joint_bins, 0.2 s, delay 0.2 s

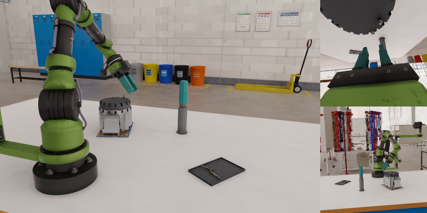R joints -27 25 -16 95 -54 87 88, 415 -11 183, -2 -58 -82, 100 1 -3, 32. Camera -504 -452 383, 91 31 -26, 33 -94 1

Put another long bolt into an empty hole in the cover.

143 113 128 150 139 93 106 87
